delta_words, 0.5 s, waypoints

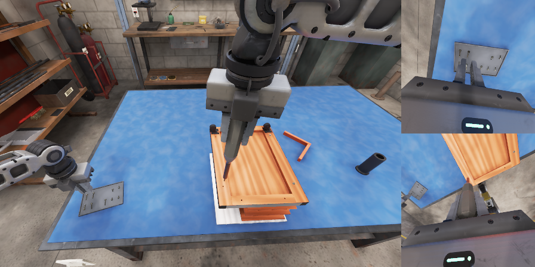R 66 223 215, -1 100 1, 98 1 -21, 29. L -410 543 261, 0 100 -1, 98 0 21, 12. Base. Head 0 45. Camera 1365, 0 71 71, 100 0 0

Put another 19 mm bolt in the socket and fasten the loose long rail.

R left 1 down 23 near 2 tipaway 0 close 29 L up 1 B500500500 E500500
